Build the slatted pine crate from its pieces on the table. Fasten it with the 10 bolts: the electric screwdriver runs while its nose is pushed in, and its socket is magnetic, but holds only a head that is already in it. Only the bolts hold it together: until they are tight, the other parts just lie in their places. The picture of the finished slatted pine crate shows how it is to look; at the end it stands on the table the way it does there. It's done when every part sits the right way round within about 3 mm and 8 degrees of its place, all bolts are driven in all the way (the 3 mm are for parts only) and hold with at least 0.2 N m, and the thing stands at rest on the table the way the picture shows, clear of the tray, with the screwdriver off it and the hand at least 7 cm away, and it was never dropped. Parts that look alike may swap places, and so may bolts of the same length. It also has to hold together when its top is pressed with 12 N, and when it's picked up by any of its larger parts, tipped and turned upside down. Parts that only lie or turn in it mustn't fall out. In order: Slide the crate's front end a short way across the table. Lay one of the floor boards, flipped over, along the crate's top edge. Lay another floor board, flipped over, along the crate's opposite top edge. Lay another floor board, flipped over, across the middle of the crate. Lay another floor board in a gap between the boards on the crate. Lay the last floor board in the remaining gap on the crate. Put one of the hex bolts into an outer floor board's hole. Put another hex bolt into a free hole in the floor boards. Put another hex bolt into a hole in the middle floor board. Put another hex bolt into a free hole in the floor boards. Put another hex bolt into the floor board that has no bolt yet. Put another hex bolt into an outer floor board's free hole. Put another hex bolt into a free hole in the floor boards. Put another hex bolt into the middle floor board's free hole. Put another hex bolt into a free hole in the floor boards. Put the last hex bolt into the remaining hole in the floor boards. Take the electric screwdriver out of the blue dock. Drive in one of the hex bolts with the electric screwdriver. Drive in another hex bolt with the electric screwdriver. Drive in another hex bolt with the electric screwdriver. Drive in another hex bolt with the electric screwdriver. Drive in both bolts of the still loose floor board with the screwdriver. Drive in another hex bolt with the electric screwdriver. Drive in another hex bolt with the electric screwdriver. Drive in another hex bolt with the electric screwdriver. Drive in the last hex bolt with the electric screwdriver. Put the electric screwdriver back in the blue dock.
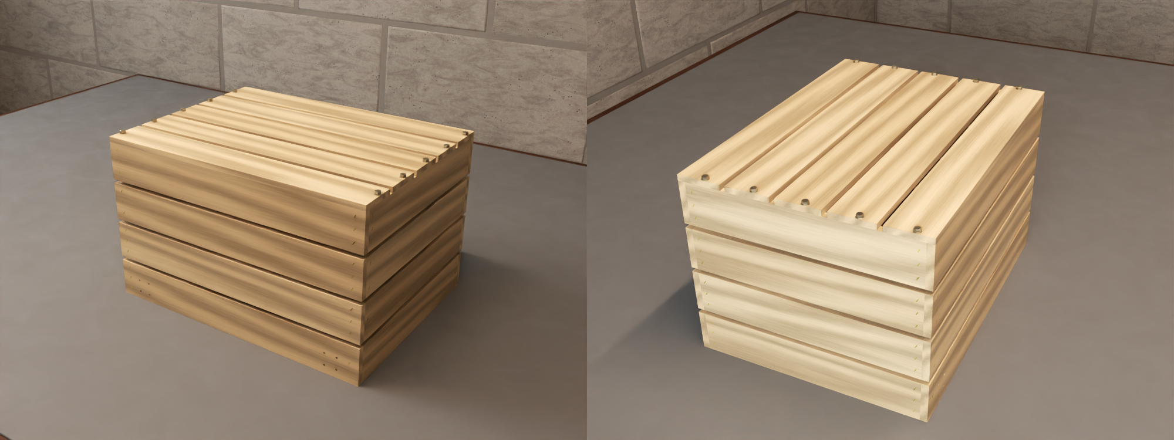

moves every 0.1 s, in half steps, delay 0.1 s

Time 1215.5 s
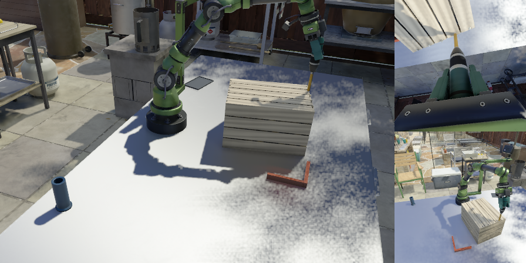C531 R615601564540591487534499594039e516564574

hold
hold
R502514500
hold
R500514500
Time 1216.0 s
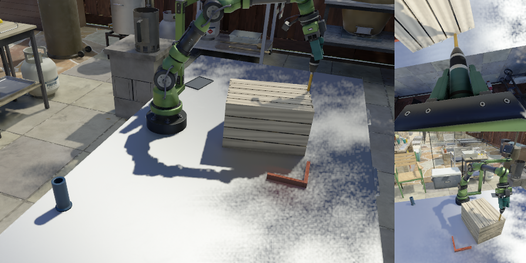C531 R615601564540591487534499594039e516565574

R500514500
hold
R502516500
hold
hold
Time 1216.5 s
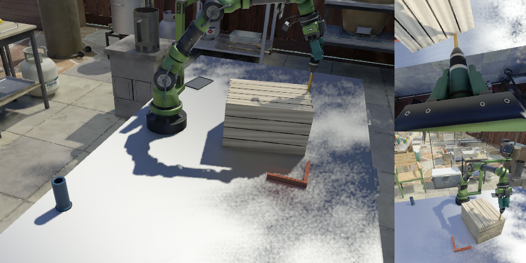C531 R615602564540591487534499594039e516564574

R500516500
hold
hold
R502516500
hold
